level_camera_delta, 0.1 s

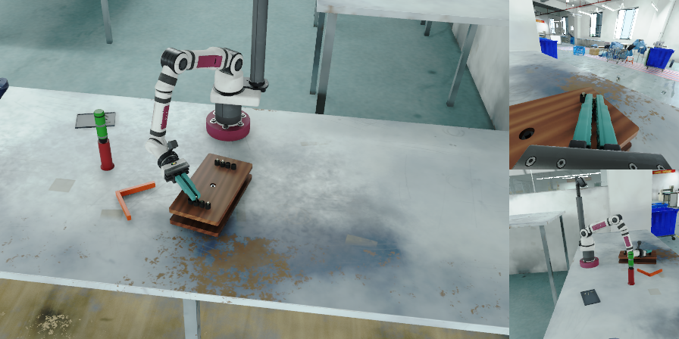R -139 1095 1263, 58 18 -79, -81 1 -59, 6. Camera 1191, 2 62 79, 100 -4 0

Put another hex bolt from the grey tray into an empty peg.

R500502500500500500494
